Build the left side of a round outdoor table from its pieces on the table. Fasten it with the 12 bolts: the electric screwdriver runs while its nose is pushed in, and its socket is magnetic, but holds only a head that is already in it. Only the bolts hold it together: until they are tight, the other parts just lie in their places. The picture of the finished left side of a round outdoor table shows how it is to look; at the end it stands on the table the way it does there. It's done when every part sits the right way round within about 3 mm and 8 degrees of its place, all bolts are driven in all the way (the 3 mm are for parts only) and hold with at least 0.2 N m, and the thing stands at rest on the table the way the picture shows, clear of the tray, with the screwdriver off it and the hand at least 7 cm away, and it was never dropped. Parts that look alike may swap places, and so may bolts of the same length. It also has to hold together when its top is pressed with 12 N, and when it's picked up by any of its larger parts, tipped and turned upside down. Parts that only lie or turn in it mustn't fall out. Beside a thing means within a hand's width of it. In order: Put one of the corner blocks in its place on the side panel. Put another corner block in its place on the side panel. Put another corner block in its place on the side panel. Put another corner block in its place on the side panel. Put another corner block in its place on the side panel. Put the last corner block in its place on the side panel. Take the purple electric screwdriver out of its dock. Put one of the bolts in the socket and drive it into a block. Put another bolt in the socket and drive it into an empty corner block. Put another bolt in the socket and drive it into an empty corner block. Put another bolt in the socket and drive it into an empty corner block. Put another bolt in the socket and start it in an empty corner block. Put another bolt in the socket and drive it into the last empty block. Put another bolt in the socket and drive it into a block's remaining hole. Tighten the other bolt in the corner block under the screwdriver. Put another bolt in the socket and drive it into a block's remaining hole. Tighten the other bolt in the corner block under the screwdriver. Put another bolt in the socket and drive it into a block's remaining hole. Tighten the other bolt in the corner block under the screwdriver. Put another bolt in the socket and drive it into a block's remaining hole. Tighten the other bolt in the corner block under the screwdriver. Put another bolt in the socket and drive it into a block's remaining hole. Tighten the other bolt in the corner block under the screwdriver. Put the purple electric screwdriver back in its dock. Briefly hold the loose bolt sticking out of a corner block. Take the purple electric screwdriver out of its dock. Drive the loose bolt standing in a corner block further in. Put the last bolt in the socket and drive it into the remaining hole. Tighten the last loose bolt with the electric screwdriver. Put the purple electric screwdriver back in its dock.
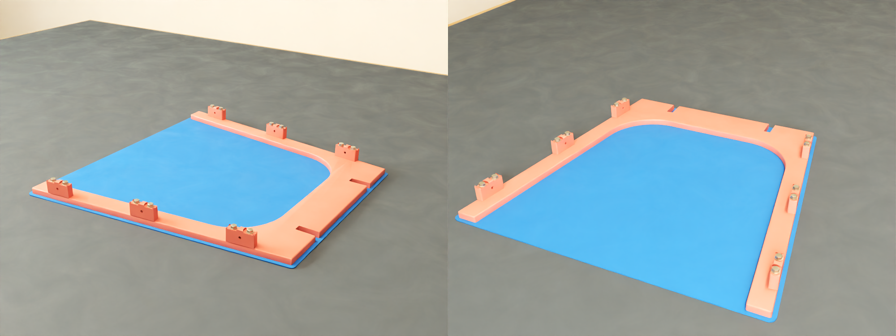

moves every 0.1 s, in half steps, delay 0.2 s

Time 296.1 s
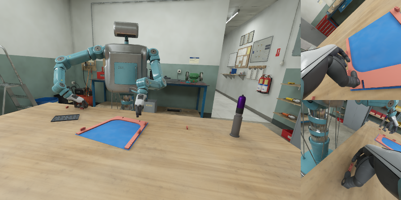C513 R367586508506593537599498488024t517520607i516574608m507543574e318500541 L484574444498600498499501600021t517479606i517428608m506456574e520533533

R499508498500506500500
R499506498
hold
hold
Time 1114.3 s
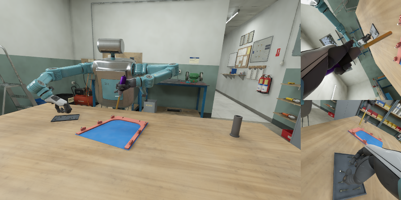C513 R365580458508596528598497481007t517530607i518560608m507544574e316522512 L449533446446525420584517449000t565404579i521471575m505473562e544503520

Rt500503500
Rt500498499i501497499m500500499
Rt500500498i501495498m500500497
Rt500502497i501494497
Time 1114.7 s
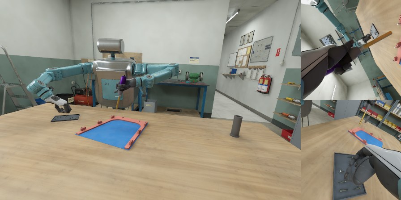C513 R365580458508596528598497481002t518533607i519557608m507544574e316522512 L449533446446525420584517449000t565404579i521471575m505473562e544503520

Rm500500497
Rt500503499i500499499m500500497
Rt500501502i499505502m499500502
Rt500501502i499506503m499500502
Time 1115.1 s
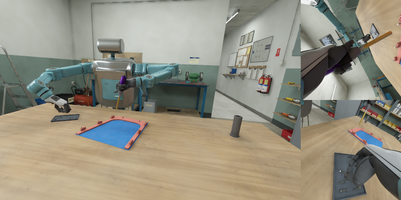C513 R365580458508596528598497481000t518536604i520552605m507544570e316522512 L449533446446525420584517449000t565404579i521471575m505473562e544503520

Rt500501502m500500502
Rm500500502
hold
Rm500500502
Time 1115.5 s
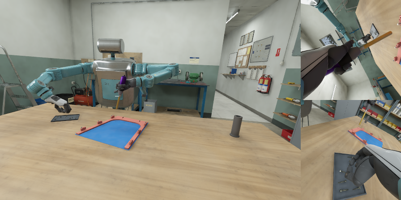C513 R365580458508596528598497481000t518537607i519558608m506543574e316522512 L449533446446525420584517449000t565404579i521471575m505473562e544503520

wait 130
R500498500500504500500
R498498501501508502500
R498496501501514502500
R499492503501520502500
R499490503499526503500
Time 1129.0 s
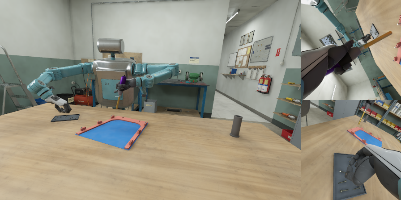C513 R364580458508596528597498477000t518537607i519558608m506543574e314521513 L449533446446525420584517449000t565404579i521471575m505473562e544503520

R497488503500532504500
R497488503502536504500
R498488505501538502500e466476526
R498488505499538503500
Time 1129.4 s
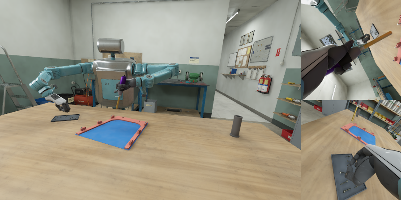C513 R364578459511596526590501457000t518537607i519558608m506543574e307519519 L449533446446525420584517449000t565404579i521471575m505473562e544503520

R497488503500536504500
R497490503500536504500
R500492504500536504500
R500492504501536502500
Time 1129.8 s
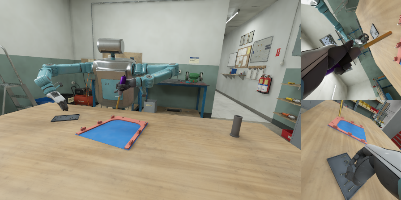C513 R364575459515596523575504434000t518537607i519558608m506543574e301513524 L449533446446525420584517449000t565404579i521471575m505473562e544503520

R500494504501538502500
R498496505502538504500e491466510
R500496504500536504500
R499496503500536504500
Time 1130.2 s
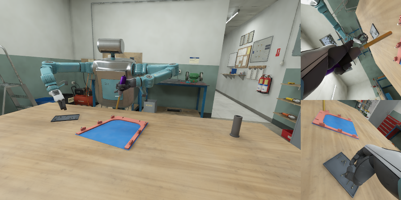C513 R364574460519597518554505416000t518537607i519558608m506543574e299507527 L449533446446525420584517449000t565404579i521471575m505473562e544503520

R500498504502538504500
R500500504502538504500
R500500504500538504500
R500500504500538504500
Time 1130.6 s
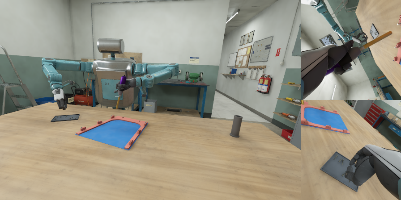C513 R364574461520597513529507404000t518537607i519558608m506543574e298503528 L449533446446525420584517449000t565404579i521471575m505473562e544503520

R500500504501536502500e504496494
R500500504501536502500
R500498504500538504500
R502498504500538504500
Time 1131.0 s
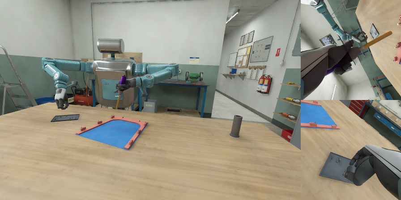C513 R363574461520598508502508400000t518537607i519558608m506543574e299503526 L449534446446525420584517449000t565404579i521471575m505473562e544504520

R502498504500536504500
R500500504500536504500
R500500504500538504500
R500500504502536504500e524496476
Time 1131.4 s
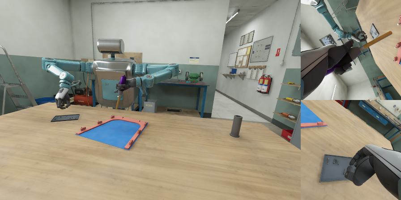C513 R363573462518598502474507404000t518537607i519558608m506543574e302504523 L449533446446525420584517449000t565404579i521471575m505473562e544504520

R500500504502536504500
R500500504500536504500
R502502504500536504500
R502502504502538504500
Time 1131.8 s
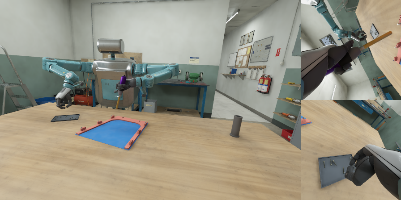C513 R363573463516599498448506415000t518537607i519558608m506543574e307504518 L450533446446525419584517449000t565404579i521471575m505473562e544503520

R502504504502538504500
R500504504500536504500e533502475
R500506504501536506500
R501508502502536505500
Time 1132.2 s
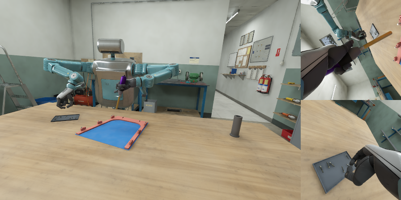C513 R363574463512599494427505432000t518537607i519558608m506543574e313505513 L449533446446525420584517449000t565404579i521471575m505473562e544504520

R502510504502536504500
R502510504500536504500
R502510504500536504500
R502512504500536504500e534512483
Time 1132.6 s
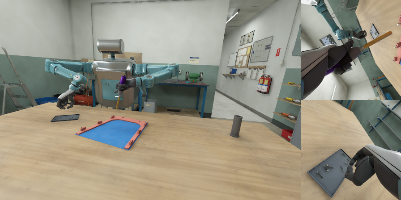C513 R363576464507599492411502455000t518537607i519558608m506543574e320508508 L449533446446525420584517449000t565404579i521471575m505473562e544504520

R502512504502536504500
R501510502502534504500
R499510503499530503500
R499508503499522503500
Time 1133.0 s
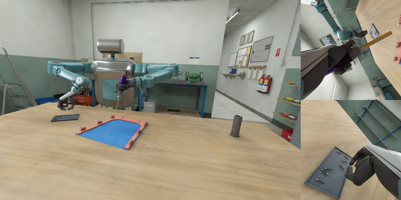C513 R363578465502600492402500480000t518537607i519558608m506543574e327511505 L450533446446525419584517449000t565404579i521471575m505473562e544504520

R501504502501514502500e517496495
R500502500501508502500
hold
hold
